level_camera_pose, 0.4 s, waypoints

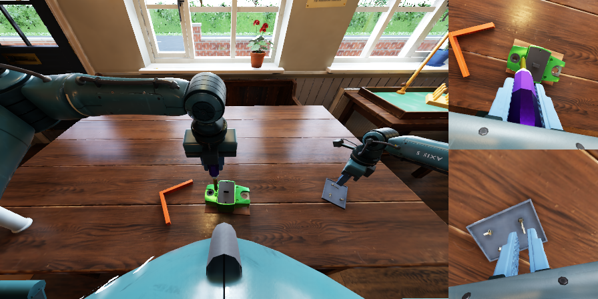R 457 487 343, -1 100 0, 71 1 70, 14. L -29 310 268, 0 98 17, 100 0 2, 28. Base. Head 0 43. Camera 536, 0 68 73, 100 0 0
R614622336499600500571501570014 L493577317500598517600500502028 B500500500 E500500

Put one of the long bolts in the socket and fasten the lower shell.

L493577320500600509600499502001
